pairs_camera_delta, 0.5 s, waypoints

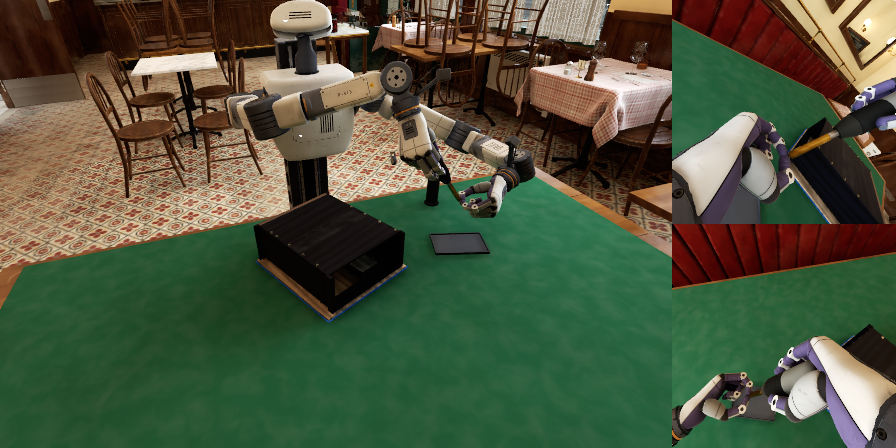R 242 -135 930, 59 55 59, -19 81 -56, 26, tips 16 23 124, 23 63 125, 7 65 126, -10 43 56, -22 42 51. L 316 -52 1016, -96 24 15, -5 -66 75, 0, tips 18 -39 106, 20 -51 108, 7 -45 64, -10 -42 57, -21 -41 52. Base. Camera 1441, -4 -83 -55

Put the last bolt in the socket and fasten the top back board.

R: position x=+0 y=-1 z=+0 rotation rx=+0.7 ry=+0.5 rz=+0.4 grip=-15 thumb thumb_x=+2 thumb_y=+24 thumb_z=-7 index index_x=-2 index_y=-12 index_z=-4 middle middle_x=-1 middle_y=-12 middle_z=-4 ring ring_x=+0 ring_y=+0 ring_z=+0 little little_x=+1 little_y=-1 little_z=+1 | L: position x=+2 y=-1 z=-1 rotation rx=-0.1 ry=+6.3 rz=-7.0 thumb thumb_x=+1 thumb_y=-2 thumb_z=-2 index index_x=+0 index_y=+3 index_z=-3 middle middle_x=+0 middle_y=+0 middle_z=+0 ring ring_x=+0 ring_y=+0 ring_z=+0 little little_x=+1 little_y=+0 little_z=+0 | base forward=+0 left=+0 turn_left=+0.0
